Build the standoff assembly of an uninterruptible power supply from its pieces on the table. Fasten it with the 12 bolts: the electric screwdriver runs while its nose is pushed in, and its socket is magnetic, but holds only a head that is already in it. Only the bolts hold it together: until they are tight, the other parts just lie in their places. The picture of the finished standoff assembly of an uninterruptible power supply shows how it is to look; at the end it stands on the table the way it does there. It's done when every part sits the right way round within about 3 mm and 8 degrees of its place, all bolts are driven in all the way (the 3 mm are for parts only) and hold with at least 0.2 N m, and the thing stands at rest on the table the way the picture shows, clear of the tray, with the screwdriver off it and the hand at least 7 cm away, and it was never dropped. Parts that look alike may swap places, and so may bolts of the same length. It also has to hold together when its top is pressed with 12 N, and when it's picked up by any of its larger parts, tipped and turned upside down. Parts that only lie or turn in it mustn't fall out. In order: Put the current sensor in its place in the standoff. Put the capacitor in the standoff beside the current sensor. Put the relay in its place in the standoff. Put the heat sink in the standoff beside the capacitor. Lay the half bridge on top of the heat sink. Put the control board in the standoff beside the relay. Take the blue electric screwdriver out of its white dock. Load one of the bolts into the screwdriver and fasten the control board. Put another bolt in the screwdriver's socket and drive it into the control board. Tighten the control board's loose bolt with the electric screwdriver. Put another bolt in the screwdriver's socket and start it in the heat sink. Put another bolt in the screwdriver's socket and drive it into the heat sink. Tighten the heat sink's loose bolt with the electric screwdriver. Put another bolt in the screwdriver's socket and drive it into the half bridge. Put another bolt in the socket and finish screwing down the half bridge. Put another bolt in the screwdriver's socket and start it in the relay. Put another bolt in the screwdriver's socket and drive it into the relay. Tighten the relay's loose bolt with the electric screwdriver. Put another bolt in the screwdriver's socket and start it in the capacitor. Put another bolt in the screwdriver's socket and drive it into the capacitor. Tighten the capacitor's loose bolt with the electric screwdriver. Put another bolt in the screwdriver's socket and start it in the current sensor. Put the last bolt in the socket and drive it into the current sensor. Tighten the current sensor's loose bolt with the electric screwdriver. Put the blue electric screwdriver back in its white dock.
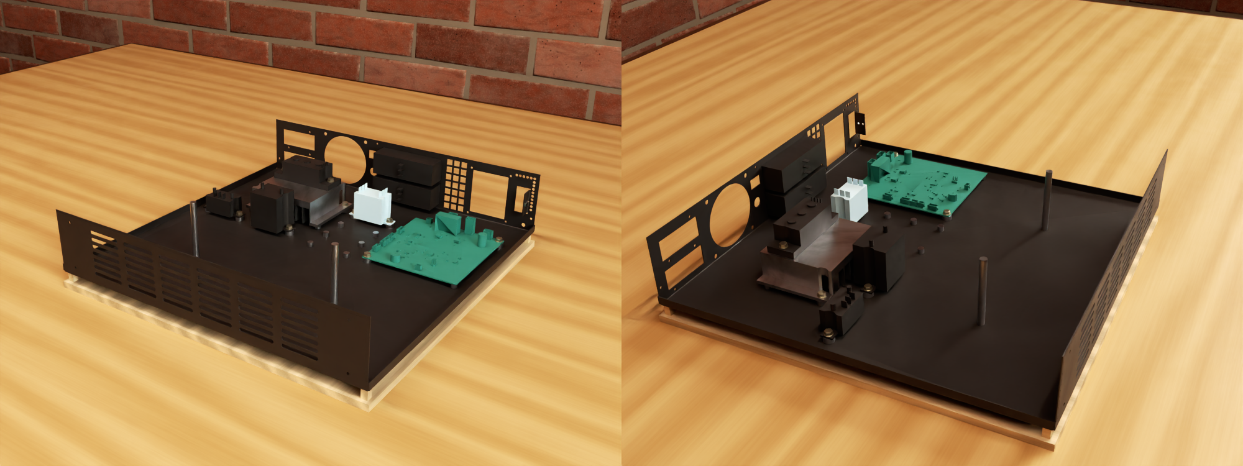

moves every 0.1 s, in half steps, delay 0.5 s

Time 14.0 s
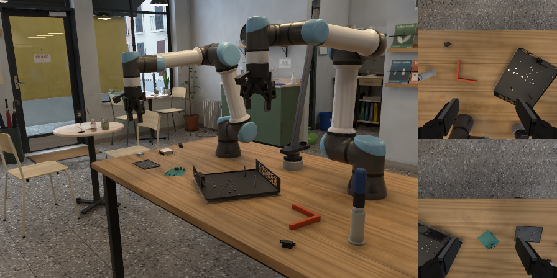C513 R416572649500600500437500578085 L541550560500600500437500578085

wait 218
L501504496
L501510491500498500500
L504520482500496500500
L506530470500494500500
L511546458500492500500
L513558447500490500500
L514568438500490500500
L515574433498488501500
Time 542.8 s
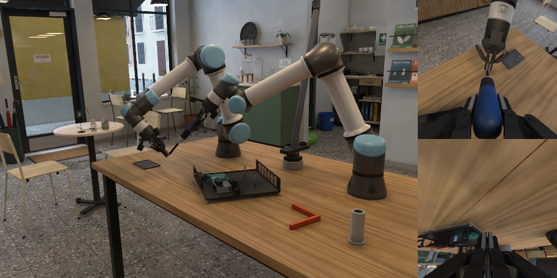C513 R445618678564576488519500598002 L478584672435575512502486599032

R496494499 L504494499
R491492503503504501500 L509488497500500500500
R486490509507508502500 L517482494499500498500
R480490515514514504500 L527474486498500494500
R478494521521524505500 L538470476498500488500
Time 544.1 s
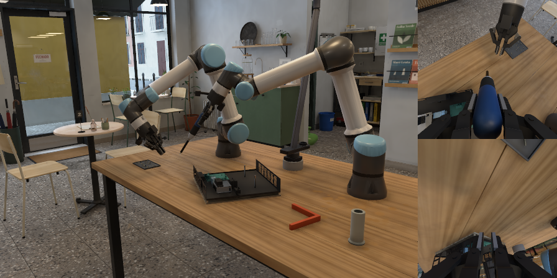C513 R438617684557581489545480587012 L490577663447584510500489599032

R479516541527560516500 L552536450494498470500
R476516540527562516500 L542540462494500477500
R478518540525560517500 L527538476497500484500
R478516540521560518500 L516532486499500490500
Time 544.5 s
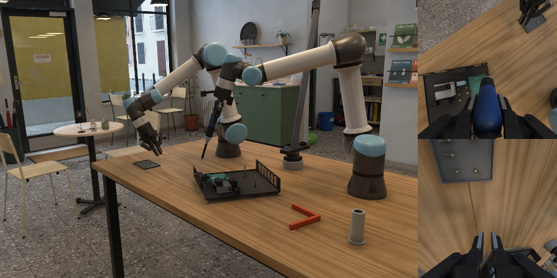C513 R432621694544589491579466552012 L506575649471596505498494600032

R479516541519562517500 L508522493
R478516540517564517500 L504512499
R478518540515564518500 L500506500
R478518540511562519500
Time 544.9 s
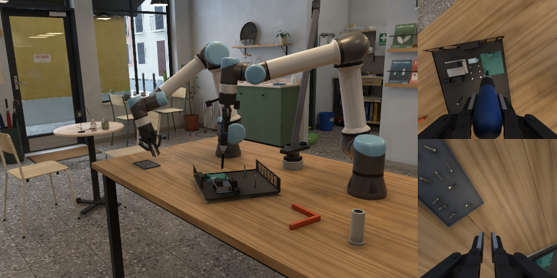C513 R427624703531595493595470503012 L517583639493600501497499600032

R481522536508556516500
R485524529507546514500
R488526521506532511500
R492526513503520508500
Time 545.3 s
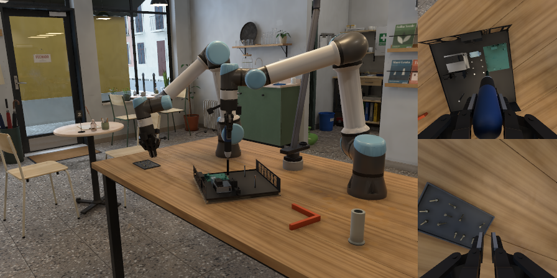C513 R422628712516599496587484454012 L519589637497600500497500600032

R496520506501510504500
R501514502501504502500
R500506500
hold
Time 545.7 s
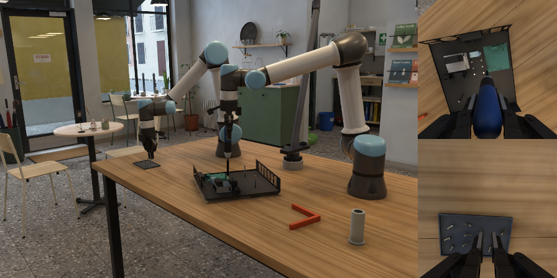C513 R418633720503600499561497421012 L519589637497600500497500600032

hold
R500500500
hold
hold
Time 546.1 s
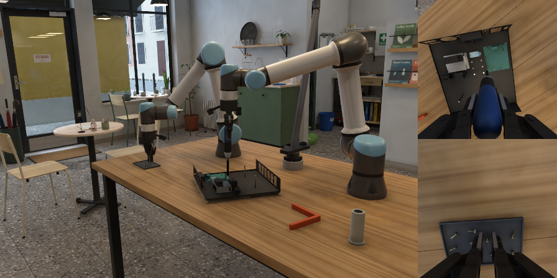C513 R417637721500600500553500415012 L519589637497600500497500600032

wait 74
L501498502
L502500506
L503504509
L502504506
L501502502
L500502500
L500502500
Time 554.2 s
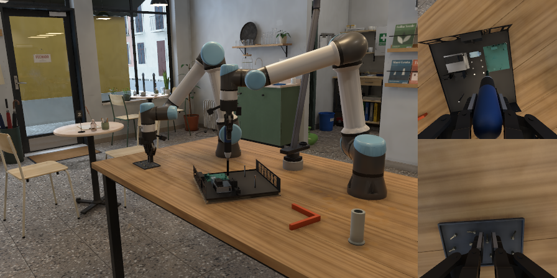C513 R417638721500600500553500415012 L519589637497600500497500600032

L500502500
L500502500
L502502499
L502502499
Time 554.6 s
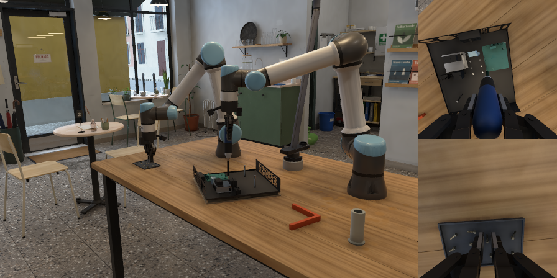C513 R417638721500600500553500415012 L520590638497600500497500600032

L500504500
hold
L500502500
L500498500
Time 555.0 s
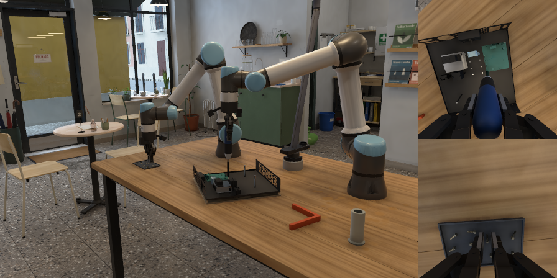C513 R417638721500600500553500415012 L520591638497600500497500600032

hold
hold
hold
hold
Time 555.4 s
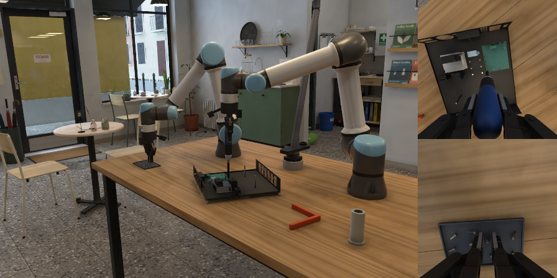C513 R417638721500600500553500415012 L520592638497600500497500600032

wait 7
L499498498
L499500496
hold
L503500501
L503500503498500501500
L499498504
L496498501
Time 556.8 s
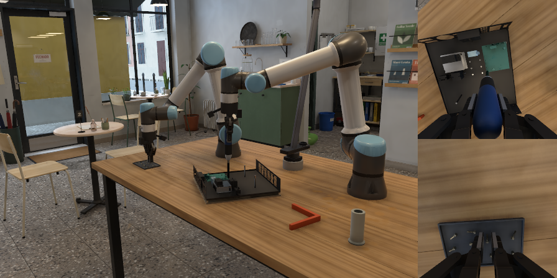C513 R417638721500600500553500415012 L520592638497600500497500600032

L496498499
L499498496
L501498497
L502498499
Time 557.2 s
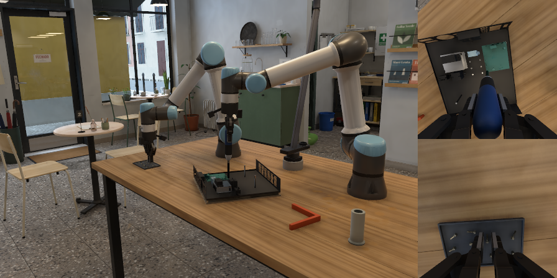C513 R417638721500600500553500415012 L520592638497600500497500600032

L501500502
hold
hold
hold
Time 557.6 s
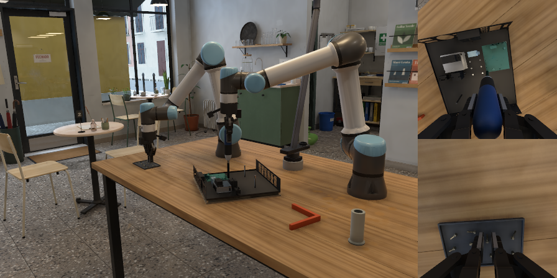C513 R417638721500600500553500415012 L520592638497600500497500600032

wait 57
L500502500
L500506500
L500508500
L500510500
hold
hold
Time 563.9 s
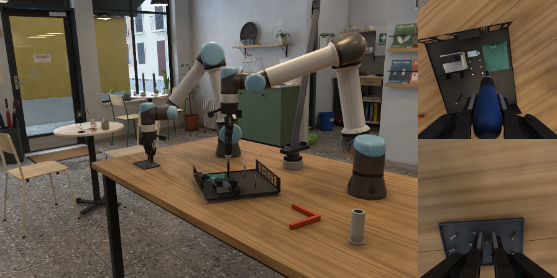C513 R417638721500600500553500415012 L520592638497600500497500600032

hold
L500508500
hold
hold
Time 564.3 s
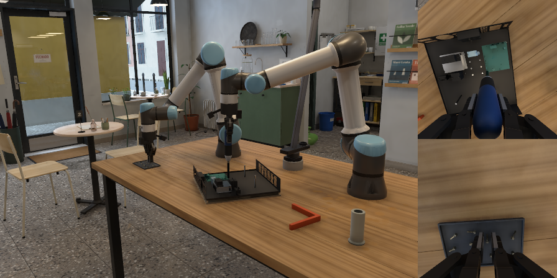C513 R417638721500600500553500415012 L520593638497600500497500600032

hold
hold
L500508500
hold
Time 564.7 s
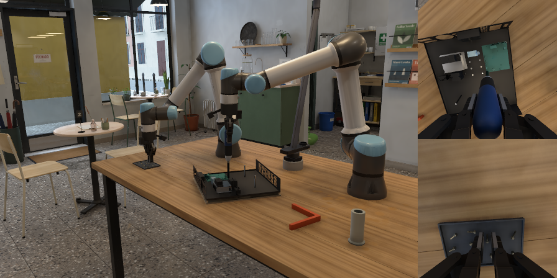C513 R417638721500600500553500415012 L520593638497600500497500600032

hold
hold
hold
hold
